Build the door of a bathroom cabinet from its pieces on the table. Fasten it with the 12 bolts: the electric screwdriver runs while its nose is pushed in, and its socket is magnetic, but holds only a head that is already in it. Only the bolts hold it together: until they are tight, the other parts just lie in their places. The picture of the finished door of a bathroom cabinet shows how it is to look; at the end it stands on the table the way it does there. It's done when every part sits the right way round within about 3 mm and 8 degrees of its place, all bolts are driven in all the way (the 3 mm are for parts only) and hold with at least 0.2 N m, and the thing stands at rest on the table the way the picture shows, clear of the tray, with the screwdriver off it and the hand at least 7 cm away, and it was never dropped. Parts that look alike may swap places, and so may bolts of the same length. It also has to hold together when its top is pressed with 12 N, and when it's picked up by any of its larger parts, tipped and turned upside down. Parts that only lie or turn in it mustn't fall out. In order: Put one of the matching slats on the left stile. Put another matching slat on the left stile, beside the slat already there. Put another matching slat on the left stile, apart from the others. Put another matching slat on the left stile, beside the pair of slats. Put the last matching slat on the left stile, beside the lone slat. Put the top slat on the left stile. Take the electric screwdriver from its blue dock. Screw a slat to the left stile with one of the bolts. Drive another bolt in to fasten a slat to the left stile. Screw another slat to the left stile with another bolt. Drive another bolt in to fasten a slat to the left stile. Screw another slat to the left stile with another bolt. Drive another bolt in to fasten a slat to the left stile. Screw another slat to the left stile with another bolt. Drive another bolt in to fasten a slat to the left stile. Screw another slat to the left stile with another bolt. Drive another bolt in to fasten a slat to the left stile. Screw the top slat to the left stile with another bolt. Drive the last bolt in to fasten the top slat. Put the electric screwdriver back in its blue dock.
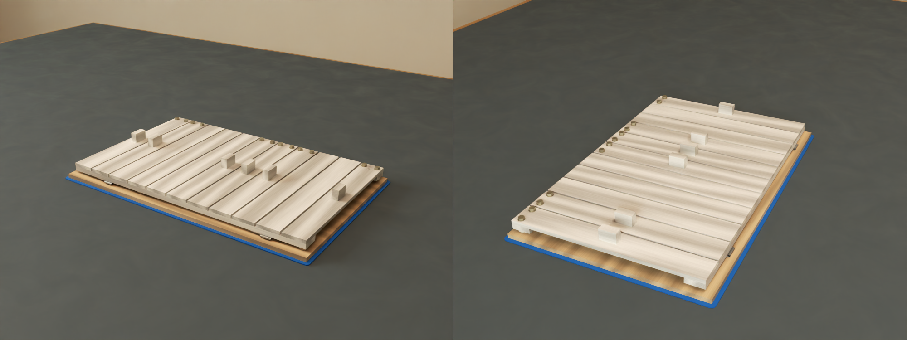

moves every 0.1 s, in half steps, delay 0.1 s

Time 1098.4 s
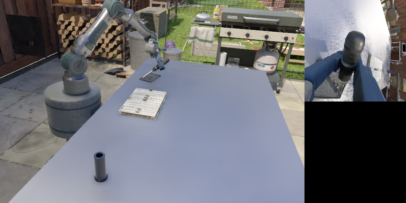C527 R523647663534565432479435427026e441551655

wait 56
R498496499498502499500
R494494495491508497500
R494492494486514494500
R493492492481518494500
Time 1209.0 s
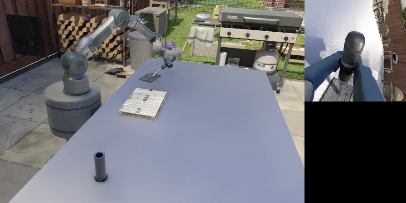C527 R538647679546555430485428432026e448566666

R483494493
R480494491
R478496491
R478496489
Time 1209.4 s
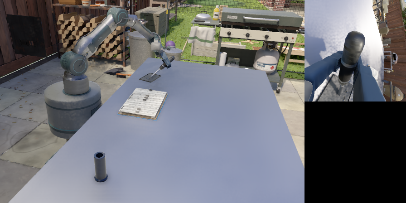C527 R535646678546555431485428432026e446563665

R480494489
R480494489
R480496489
R480496491
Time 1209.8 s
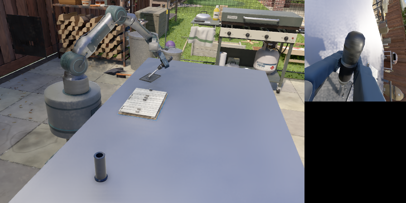C527 R532646676546555431485428432026e444560664

R478496491
R478496491
R480498489
R480496491
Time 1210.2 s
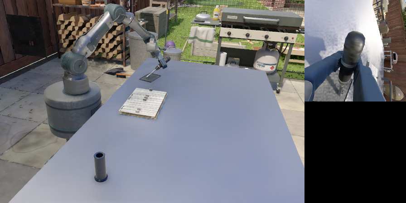C527 R528646674546555431485428432026e442558663

R478496491
R476494492
R478496491
R478496491
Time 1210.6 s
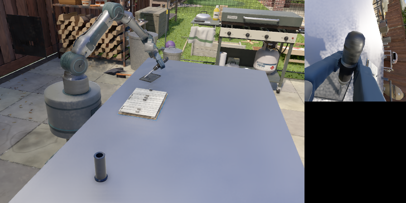C527 R524646672546555430485428432026e440555662

R480496489
R482496489
R486498486
R489498486500504500500
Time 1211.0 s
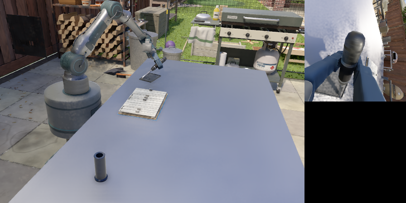C527 R520646671546555431485428432026e438553661

R495496481500508500500
R499496474500516500500
R501496463500526500500
R500498465500526500500
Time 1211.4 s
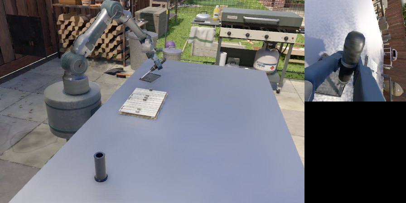C527 R519647667542555428481428433026e439553660

R498498480500514500500
R498494494499504498500
R500494500
R504492501
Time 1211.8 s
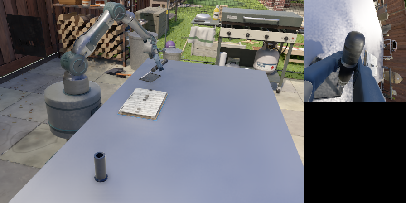C527 R520647663532555423473428436026e442555659

R507490502
R506488500
hold
hold
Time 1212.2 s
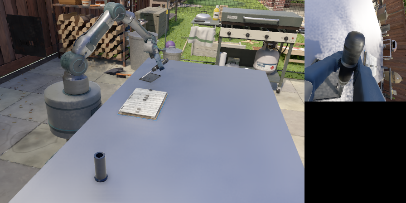C527 R521646663533555423472428436026e443556659

hold
R498496501
hold
hold
hold
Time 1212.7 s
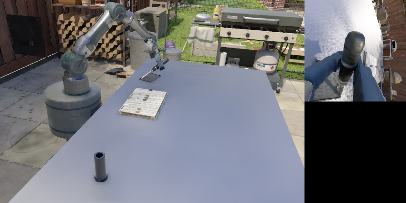C527 R522645663533555423472428436026e443556659

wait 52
R495498498
R494500496
R492502496
R490502497
R490502497
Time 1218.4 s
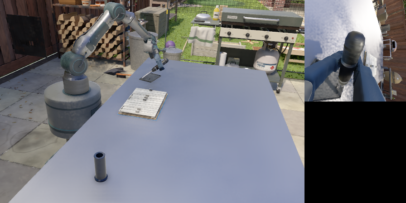C527 R521646662533555423472428436026e443555659

R492498496
R492498496
R495494498
R493494498
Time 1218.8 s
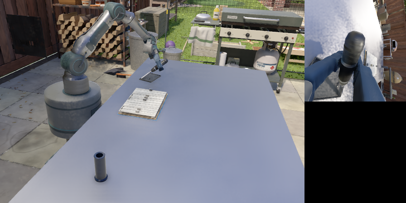C527 R520647662532556423472428436026e443555659

R492492496
R492492496
R492490496
hold
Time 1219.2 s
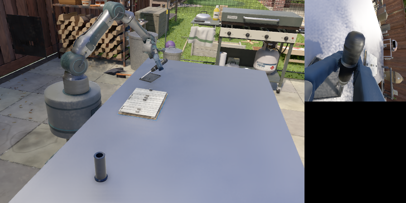C527 R520646662533555424471429436026e442554659

R493490498
R497490499
R500488500
R505484502
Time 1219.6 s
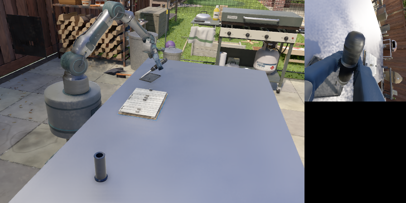C527 R519645662533555423472428436026e441554659

R508482504
R508478504
R505474502
R502478499
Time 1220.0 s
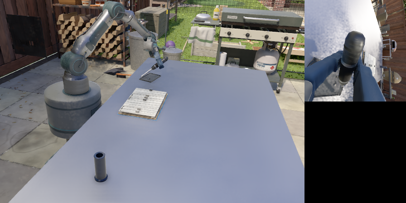C527 R521642663533555423473428436026e442554658

R499488498
hold
hold
hold
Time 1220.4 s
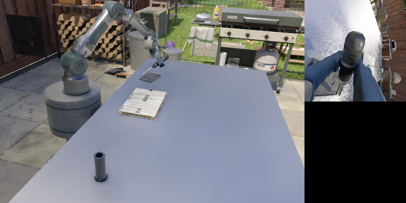C527 R521640663533555423472428436026e441553658

hold
hold
hold
hold
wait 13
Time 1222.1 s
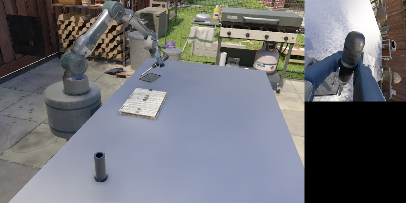C527 R521640663533555423472428436026e441553658

hold
hold
hold
hold
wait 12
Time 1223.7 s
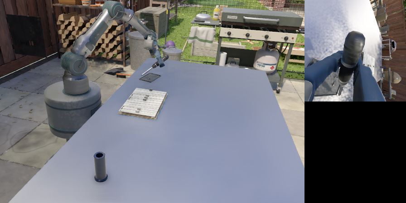C527 R521640663533555423472428436026e441553658

hold
hold
hold
hold
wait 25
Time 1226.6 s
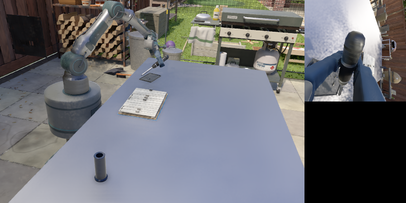C527 R521640663533555423472428436026e441553658

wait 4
R497494499
R496488495502502499500
R494480489502504495500
R488470473505510490500
R482462453504516483500
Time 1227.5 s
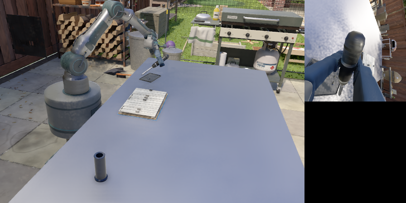C527 R521638662532555423471429436026e441552657

R478456434505522481500
R473454420506524478500
R467456411505526475500
R462458407504526475500
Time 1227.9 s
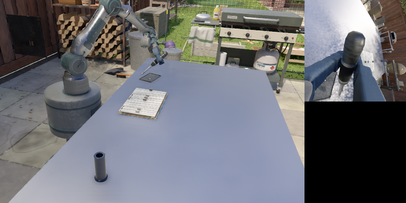C527 R517631650529554421453436439026e437545649

R458466406501526476500
R453472406501524477500
R450474407499524476500
R447472408499526474500
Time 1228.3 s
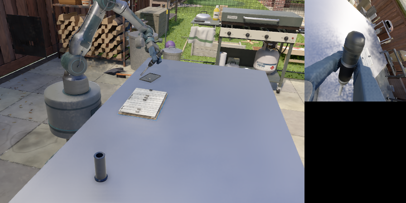C527 R509624631525551417433448448026e430537639

R447476410499526476500
R447480410498526476500
R443484412495526475500
R438484415493526475500
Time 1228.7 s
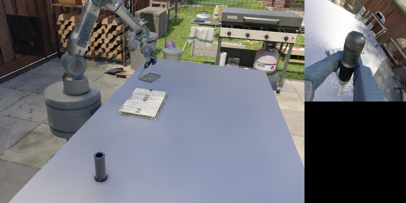C527 R499620612519546413416461461026e423531630

R436484421493526474500
R440486428493528476500
R442492435491528476500
R447496443490526477500
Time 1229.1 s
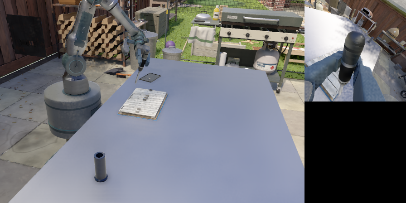C527 R487618595510539409405477479026e418528623

R448500451488526478500
R452506458488524479500
R460510470491522482500
R469510483491518485500
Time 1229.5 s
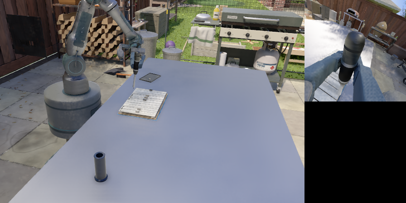C527 R477618585499531405400492498026e419528621

R480512494494512490500
R488512500496506494500
R494508500
hold
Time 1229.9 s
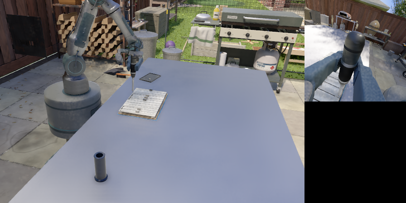C527 R473621583493526404400500508026e423530623

hold
R498498498502502498500
hold
hold
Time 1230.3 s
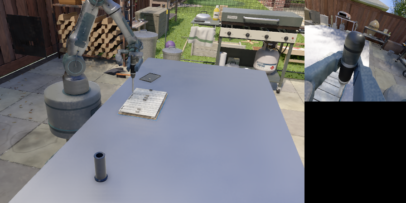C527 R472622583492526404400500508026e424530623

hold
hold
hold
hold
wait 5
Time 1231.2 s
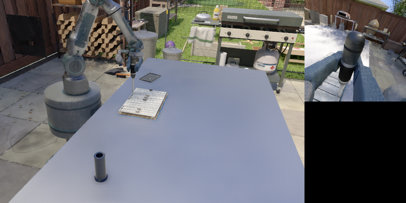C527 R473622583492527404400500509026e424530623

hold
hold
hold
hold
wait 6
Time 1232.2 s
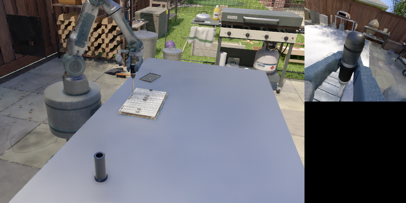C527 R473622583492527404400500509026e424530623

hold
hold
hold
hold
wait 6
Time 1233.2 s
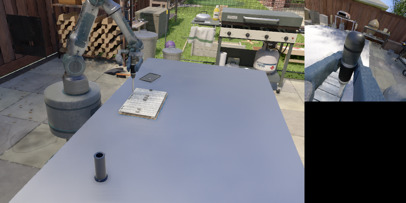C527 R473622583492527404400500509026e424530623

hold
hold
hold
hold
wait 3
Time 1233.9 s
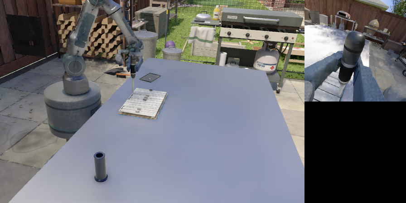C527 R473622583492527404400500509026e424530623

hold
hold
hold
hold
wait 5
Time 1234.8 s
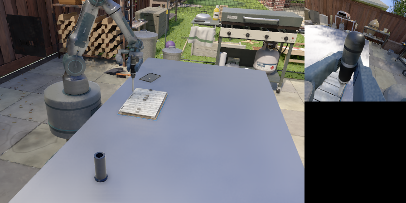C527 R473622583492527404400500509026e424530623

hold
hold
hold
hold
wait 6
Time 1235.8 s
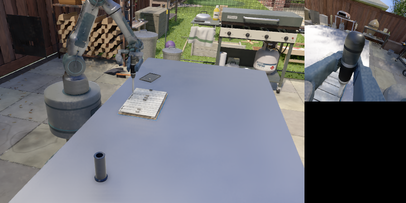C527 R473622583492527404400500509026e424530623

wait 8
R498500498
R498502496
hold
R498500498
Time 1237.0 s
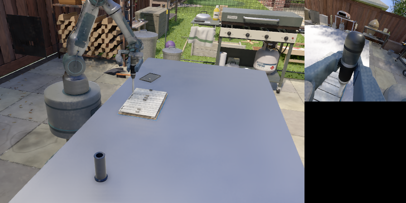C527 R473622582492527404400501509026e424530623

hold
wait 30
R496500498
R496504498
R496506500
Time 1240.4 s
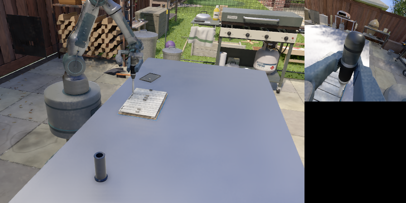C527 R472623582492527404400501509026e424530623

R498504500
hold
hold
hold
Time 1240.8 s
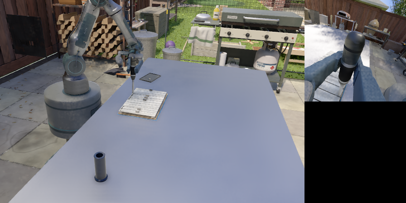C527 R472624583492527404400501509026e426531623

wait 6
R498498498
R500502500
R500504500
R500506498
R500508498
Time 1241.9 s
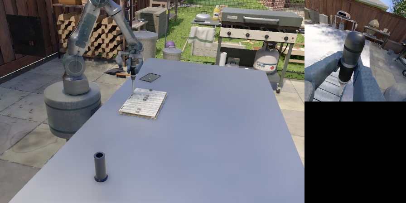C527 R473625583492526404400500509026e426531624

R500508498
R500506498
hold
R498504498
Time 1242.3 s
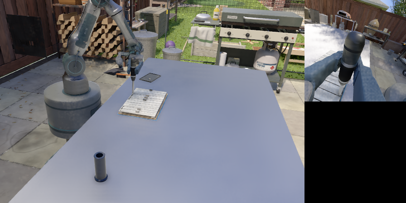C527 R473626582492527404400500509026e427532624

hold
R496506498
hold
hold
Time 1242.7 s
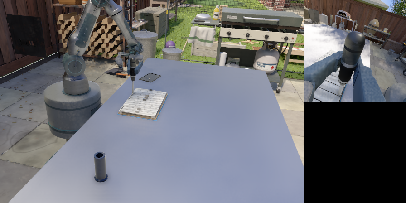C527 R472626582492527404400501509026e427531624

hold
hold
hold
R498504500
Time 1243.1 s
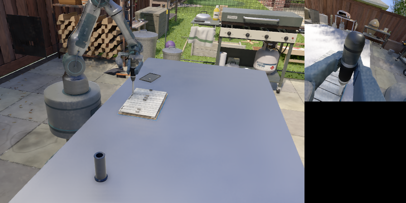C527 R472626582492527404400501509026e427532624

hold
R500506500
hold
hold
